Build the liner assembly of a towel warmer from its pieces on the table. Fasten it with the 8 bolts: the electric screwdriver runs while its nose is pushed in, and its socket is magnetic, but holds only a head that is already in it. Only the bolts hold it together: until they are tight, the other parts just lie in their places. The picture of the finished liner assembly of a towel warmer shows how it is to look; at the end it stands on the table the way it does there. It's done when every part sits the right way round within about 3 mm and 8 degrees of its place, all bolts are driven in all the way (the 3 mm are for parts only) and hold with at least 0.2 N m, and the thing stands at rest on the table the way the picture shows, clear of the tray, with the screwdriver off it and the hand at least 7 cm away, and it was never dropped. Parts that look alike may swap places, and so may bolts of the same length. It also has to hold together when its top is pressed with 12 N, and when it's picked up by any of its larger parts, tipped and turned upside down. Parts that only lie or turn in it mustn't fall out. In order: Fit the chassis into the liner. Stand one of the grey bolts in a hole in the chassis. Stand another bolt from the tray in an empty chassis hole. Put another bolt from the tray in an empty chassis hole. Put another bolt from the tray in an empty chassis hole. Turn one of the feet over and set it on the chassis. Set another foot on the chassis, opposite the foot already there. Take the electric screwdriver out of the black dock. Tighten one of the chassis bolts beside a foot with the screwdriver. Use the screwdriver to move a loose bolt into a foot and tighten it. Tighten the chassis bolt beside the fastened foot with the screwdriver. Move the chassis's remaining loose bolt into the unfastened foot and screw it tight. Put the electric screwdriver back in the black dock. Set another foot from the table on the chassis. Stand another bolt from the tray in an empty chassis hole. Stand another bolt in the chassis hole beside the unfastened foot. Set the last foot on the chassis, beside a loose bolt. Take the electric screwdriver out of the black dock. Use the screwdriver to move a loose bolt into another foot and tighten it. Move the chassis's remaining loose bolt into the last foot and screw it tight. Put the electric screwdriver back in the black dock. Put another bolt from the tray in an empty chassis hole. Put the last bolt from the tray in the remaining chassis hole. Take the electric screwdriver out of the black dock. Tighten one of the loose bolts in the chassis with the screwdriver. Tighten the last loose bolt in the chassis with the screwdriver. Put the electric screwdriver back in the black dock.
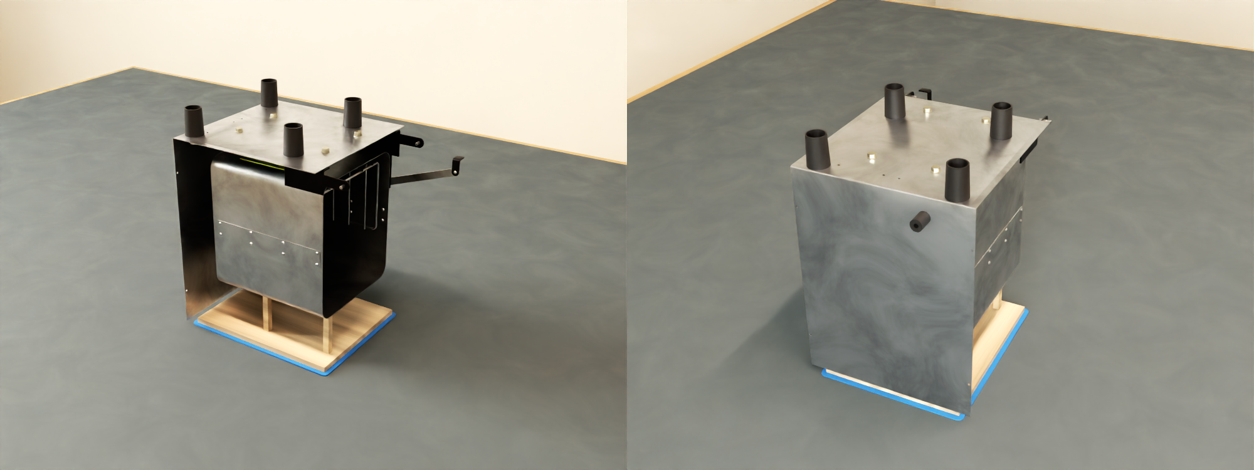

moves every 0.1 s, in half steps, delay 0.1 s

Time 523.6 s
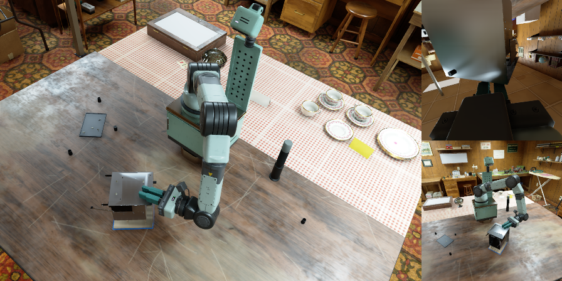C549 R468752408406505534466504406020e524674421

hold
hold
hold
hold
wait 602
R504494499
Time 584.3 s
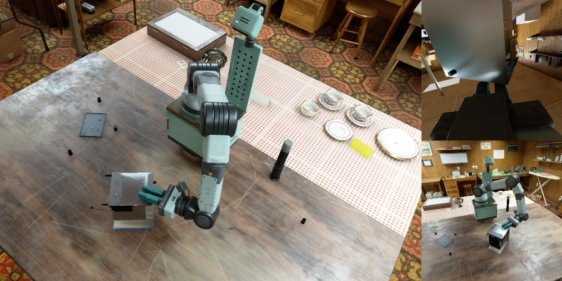C549 R468752408406505534466504406016e524674421

R508482497
R513470494
R521460493500500500518
R517460504497502496500
R501466518492506489500
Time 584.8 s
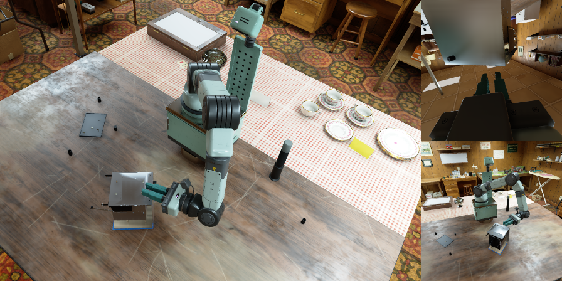C549 R472745407406506534466504406016e525670423

R479478537489512481500
R464488556486516474500
R452494570485520470500
R445494577485524468500
R444494583483528466500
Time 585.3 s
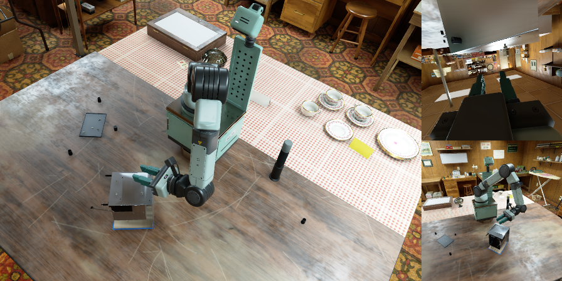C549 R463741421415530545454502411034e516653432

R446494585481528466500
R450496584479528469500
R450496586477528471500
R455498588478528473500
R457500591474528474500
